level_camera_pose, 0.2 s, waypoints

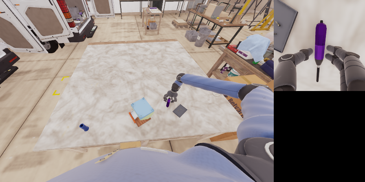R 380 928 587, 0 100 0, -92 0 40, 41, tips 0 -32 177, 15 32 178, -15 30 178. Base. Head -4 51. Camera 953, 0 78 62, 100 0 0
R595732397500600500408500540041t500500500i500500500m500500500 B500500500 E500500

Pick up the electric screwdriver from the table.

R595732397502600504408500540025t500512497i500492499m500491498
